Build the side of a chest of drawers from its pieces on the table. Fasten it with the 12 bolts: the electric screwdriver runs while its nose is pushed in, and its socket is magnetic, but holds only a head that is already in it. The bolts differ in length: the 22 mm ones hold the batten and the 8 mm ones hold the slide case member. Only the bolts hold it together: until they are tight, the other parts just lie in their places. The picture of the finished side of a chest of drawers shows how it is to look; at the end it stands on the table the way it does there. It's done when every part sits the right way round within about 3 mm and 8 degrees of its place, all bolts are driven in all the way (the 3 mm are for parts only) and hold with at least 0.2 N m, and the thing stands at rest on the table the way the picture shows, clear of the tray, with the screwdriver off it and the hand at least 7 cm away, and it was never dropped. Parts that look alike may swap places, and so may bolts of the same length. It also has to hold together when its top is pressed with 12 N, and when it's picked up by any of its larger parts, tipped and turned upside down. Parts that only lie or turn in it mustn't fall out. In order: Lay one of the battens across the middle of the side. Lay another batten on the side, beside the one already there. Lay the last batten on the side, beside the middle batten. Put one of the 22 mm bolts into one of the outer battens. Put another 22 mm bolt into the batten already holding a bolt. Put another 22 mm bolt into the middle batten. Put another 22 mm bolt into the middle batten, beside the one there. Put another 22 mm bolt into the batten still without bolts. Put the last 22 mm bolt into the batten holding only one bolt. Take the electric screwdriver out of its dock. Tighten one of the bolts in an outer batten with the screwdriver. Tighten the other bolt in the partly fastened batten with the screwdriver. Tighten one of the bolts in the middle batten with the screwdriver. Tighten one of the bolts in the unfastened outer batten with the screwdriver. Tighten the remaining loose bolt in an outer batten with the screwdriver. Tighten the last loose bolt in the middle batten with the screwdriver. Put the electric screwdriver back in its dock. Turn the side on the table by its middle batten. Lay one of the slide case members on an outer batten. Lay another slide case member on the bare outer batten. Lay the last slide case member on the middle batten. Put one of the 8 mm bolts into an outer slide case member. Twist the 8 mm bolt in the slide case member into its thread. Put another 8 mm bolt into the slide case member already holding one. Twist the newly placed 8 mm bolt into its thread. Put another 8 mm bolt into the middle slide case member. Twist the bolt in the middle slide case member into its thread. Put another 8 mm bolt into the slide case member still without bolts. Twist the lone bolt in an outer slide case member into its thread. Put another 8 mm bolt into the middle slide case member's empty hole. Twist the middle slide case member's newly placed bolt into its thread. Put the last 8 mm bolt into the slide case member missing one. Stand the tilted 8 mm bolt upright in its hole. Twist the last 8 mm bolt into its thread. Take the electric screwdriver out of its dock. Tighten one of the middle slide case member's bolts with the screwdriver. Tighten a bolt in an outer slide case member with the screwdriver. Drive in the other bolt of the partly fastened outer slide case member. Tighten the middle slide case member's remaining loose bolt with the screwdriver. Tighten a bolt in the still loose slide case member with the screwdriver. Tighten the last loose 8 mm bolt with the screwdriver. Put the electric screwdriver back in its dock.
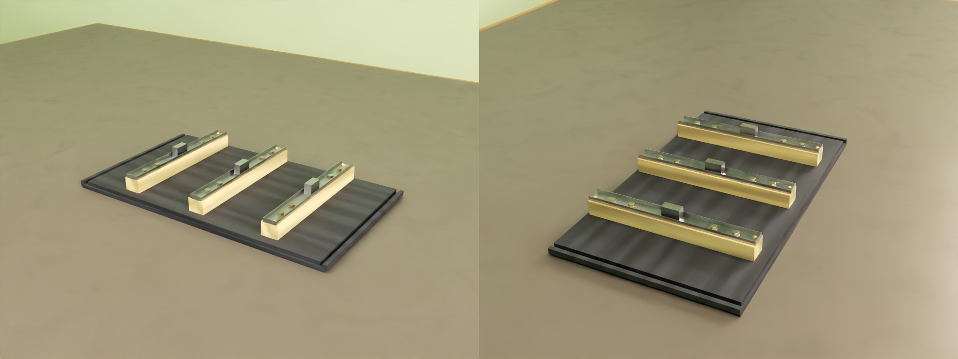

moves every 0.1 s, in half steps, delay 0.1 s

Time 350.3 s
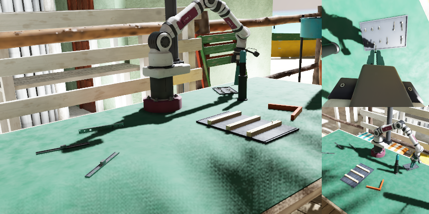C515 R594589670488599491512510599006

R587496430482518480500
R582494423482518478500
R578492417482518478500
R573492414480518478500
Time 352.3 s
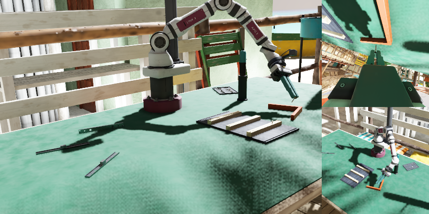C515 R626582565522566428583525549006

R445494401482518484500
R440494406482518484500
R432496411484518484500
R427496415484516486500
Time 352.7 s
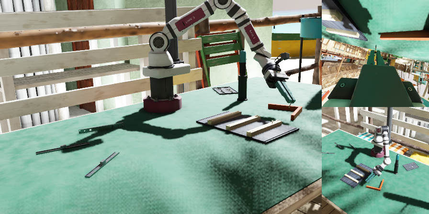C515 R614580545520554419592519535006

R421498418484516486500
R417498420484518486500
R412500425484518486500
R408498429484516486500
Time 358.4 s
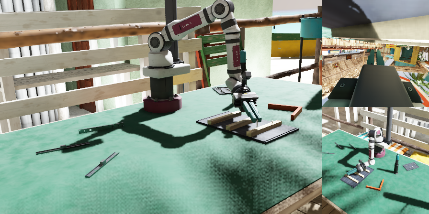C515 R575585511509530405600501510006

hold
R500504500
hold
hold
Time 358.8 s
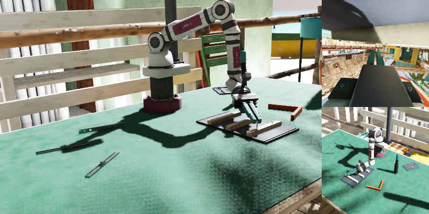C515 R575586511509530405600501510006

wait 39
R502500502
R502498502
hold
hold
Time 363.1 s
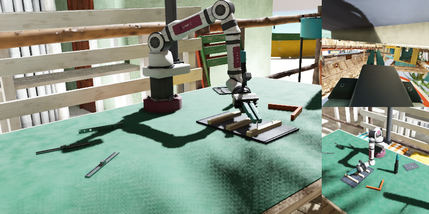C515 R575586511509530405600501510006

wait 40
R498504502
R498506502
hold
R498502500
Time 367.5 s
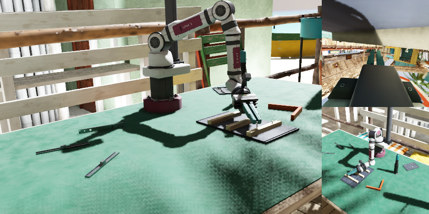C515 R575586511509530405600501510006

hold
hold
R500500500
hold
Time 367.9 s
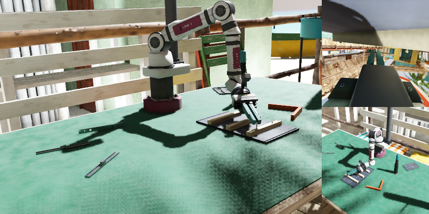C515 R575586511509530405600501510006

hold
hold
hold
hold
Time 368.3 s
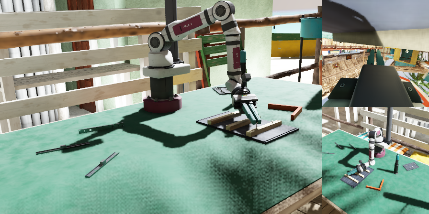C515 R575586511509530405600501510006

hold
hold
hold
hold
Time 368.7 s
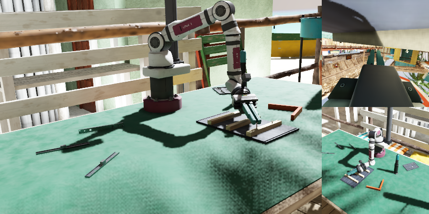C515 R575586511509530405600501510006

hold
hold
hold
hold
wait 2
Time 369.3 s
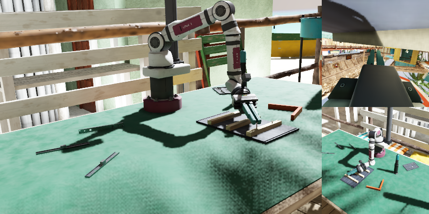C515 R575586511509530405600501510006

hold
hold
hold
hold
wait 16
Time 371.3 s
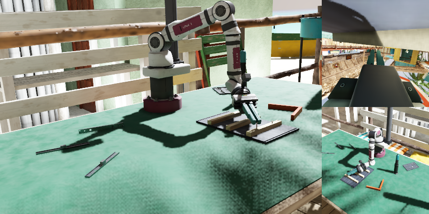C515 R575586511509530405600501510006

hold
R500502500
R502506498
R502508498
hold
R500502500500500500514
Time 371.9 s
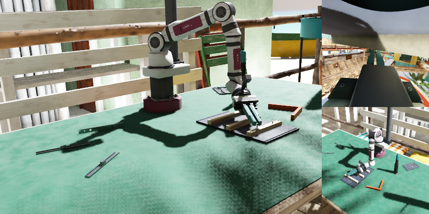C515 R575588511509530405600501510006

R500502500500500500505
hold
hold
hold
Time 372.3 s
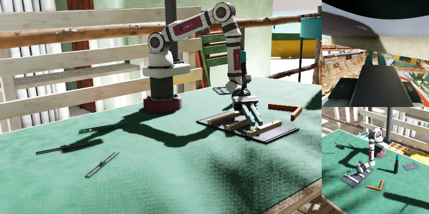C515 R575588511509530405600501510011

hold
hold
hold
hold
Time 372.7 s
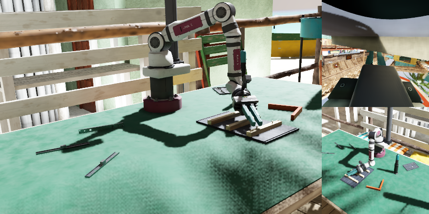C515 R575588511509530405600501510011

hold
hold
hold
hold
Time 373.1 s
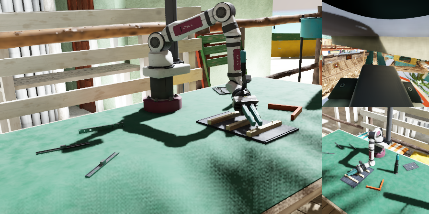C515 R575588511509530405600501510011

hold
hold
hold
hold
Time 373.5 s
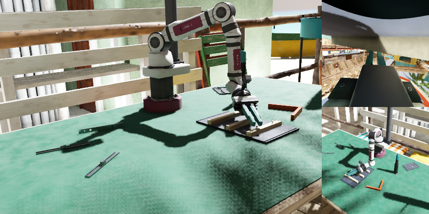C515 R575588511509530405600501510011

hold
hold
hold
hold
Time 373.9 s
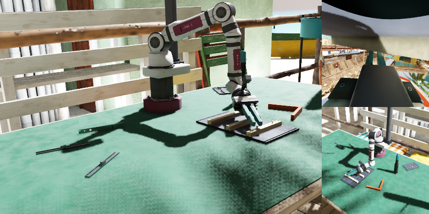C515 R575588511509530405600501510011

hold
hold
hold
hold
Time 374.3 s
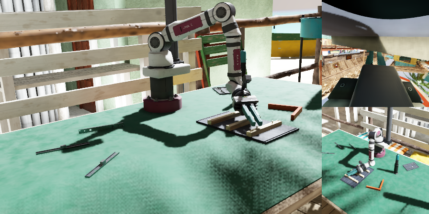C515 R575588511509530405600501510011

hold
hold
hold
hold
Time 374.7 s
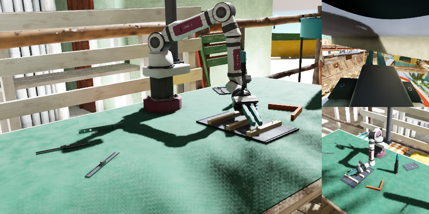C515 R575588511509530405600501510011

hold
hold
hold
hold
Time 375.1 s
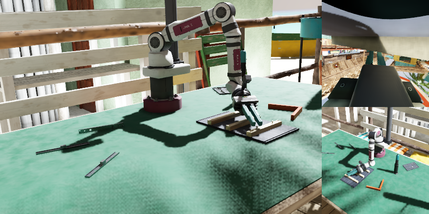C515 R575588511509530405600501510011

hold
hold
hold
hold
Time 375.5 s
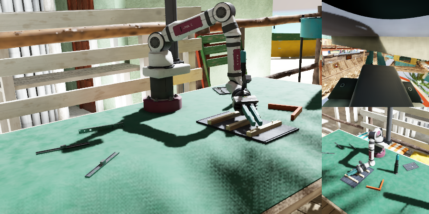C515 R575588511509530405600501510011

hold
hold
hold
hold
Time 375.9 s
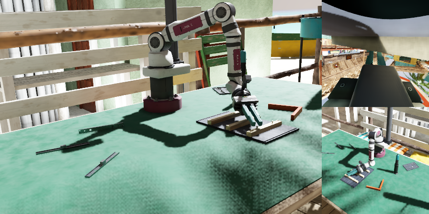C515 R575588511509530405600501510011

hold
hold
hold
hold
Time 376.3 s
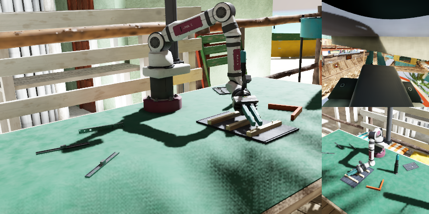C515 R575588511509530405600501510011

hold
hold
hold
hold
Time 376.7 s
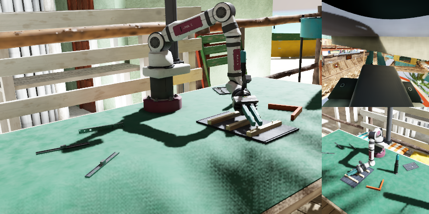C515 R575588511509530405600501510011

hold
hold
hold
hold
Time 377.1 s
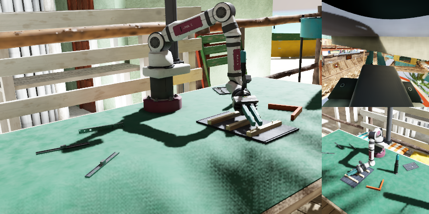C515 R575588511509530405600501510011

hold
hold
hold
hold
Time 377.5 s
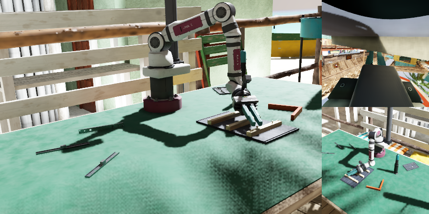C515 R575588511509530405600501510011

hold
hold
hold
hold
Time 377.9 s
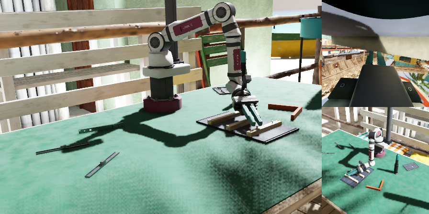C515 R575588511509530405600501510011

hold
hold
hold
hold
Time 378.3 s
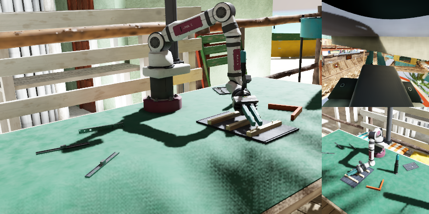C515 R575588511509530405600501510011

hold
hold
hold
hold
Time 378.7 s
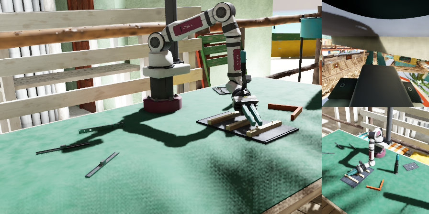C515 R575588511509530405600501510011

hold
hold
hold
hold
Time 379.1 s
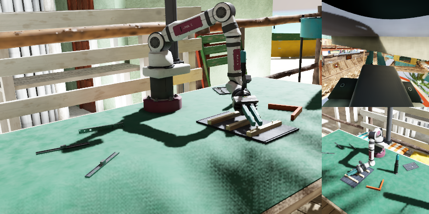C515 R575588511509530405600501510011

hold
hold
hold
hold
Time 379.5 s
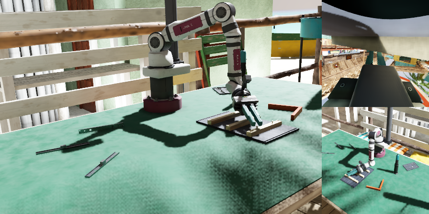C515 R575588511509530405600501510011

hold
hold
R500498500
R500486502
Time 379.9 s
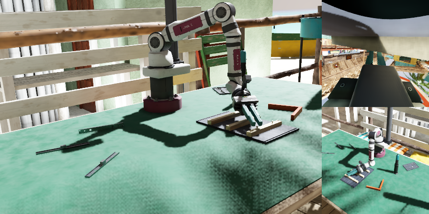C515 R575588511509530405600501510011

R502472504
R522468514504496504500
R543470530507494507500
R563482546509490511500
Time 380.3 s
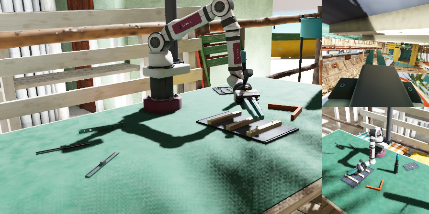C515 R578582513510532406599503512011

R578494556511488513500
R587502563513486513500
R588506569516484514500
R584506571514484515500
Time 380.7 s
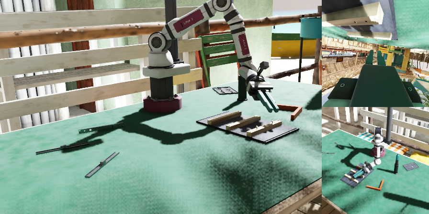C515 R593581524514540409598510519011

R581504576514484515500
R575502578516484514500
R571502581516482514500
R565504586516482514500
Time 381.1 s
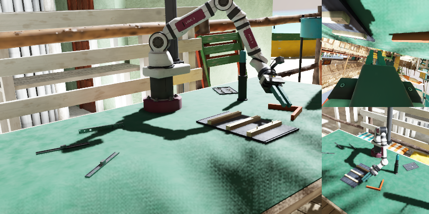C515 R609582540518550416593518531011

R560504590516482516500
R554506595516482516500
R548508595516482516500
R543508598518482516500
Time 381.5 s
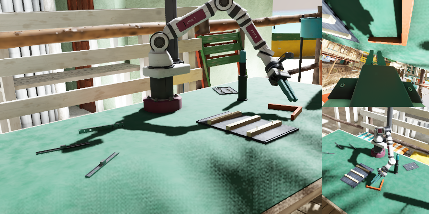C515 R624583562521563425585526546011

R539506600518484516500
R533506601516484516500
R525506602516482516500
R517504605518482516500
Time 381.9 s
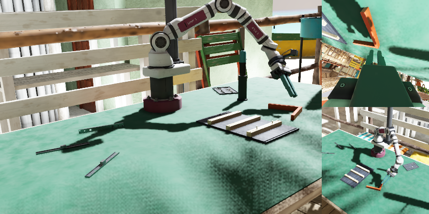C515 R631584583521573435575530559011

R512502607518482518500
R506502608518482518500
R497502607518482518500
R489504606518482518500
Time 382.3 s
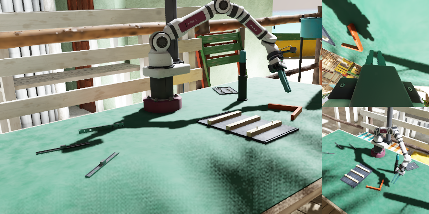C515 R633585606519583448563531571011

R481506607518482518500
R473508605518482518500
R469508602518482518500
R462508599518482518500
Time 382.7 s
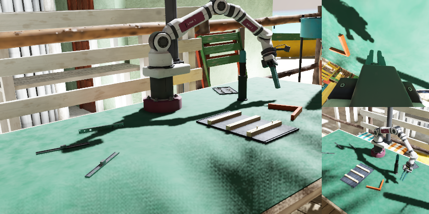C515 R629586629514591460548529583011

R454508597518482520500
R448506592516482520500
R441506587516482520500
R435506585518484520500
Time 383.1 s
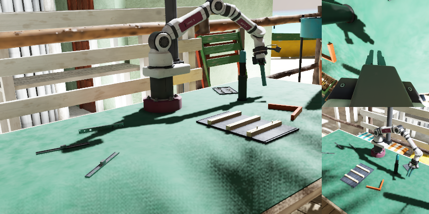C515 R619587650506596473533524591011

R431506586518484520500
R424506581516484518500
R420508575516484520500
R415506567518484520500
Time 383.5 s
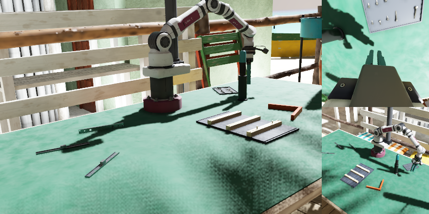C515 R604588668496599484518516597011

R412502560518484518500
R409502556516484518500
R411502552514484519500
R424508540512488517500
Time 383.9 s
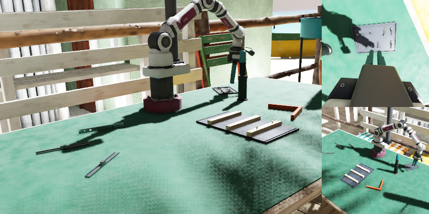C515 R588589680486599494506507600011

R443518528509492513500
R465526516507496509500
R484528504
R496520498
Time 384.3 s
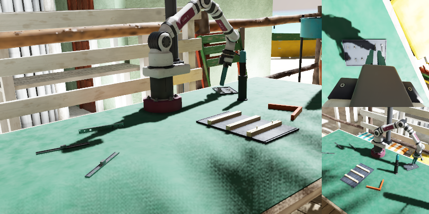C515 R576593687478597500498500600011

R500508498500500500500
hold
hold
hold
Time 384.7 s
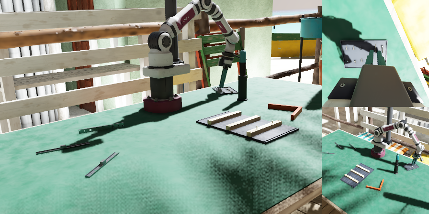C515 R575594687478597500498500600011

hold
hold
hold
hold
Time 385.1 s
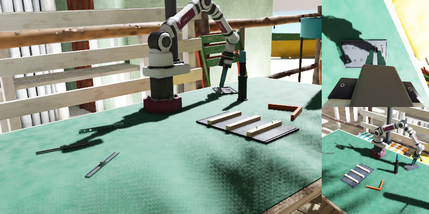C515 R575594687477597500498500600011

hold
hold
hold
hold
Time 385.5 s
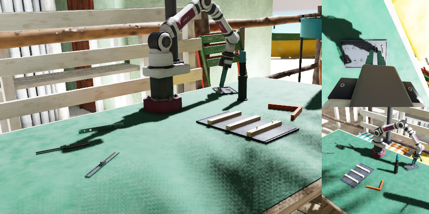C515 R575594687477597500498500600011

hold
hold
hold
hold
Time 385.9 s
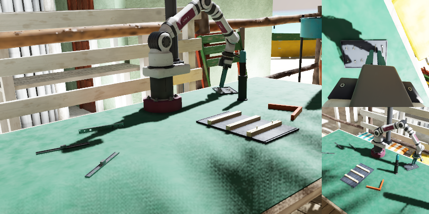C515 R575594687477597500498500600011

hold
hold
hold
hold
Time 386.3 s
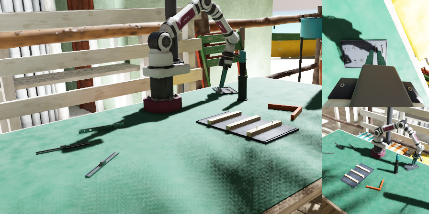C515 R575594687477597500498500600011

hold
R500504500500498500500
R500510500500494500500
R500512498500494500500
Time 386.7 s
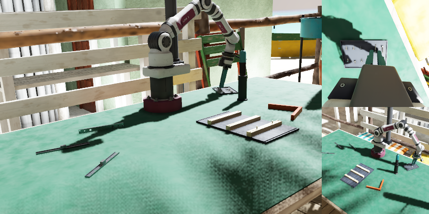C515 R575595687477597499497500600011

R500510498
R500506500
hold
hold
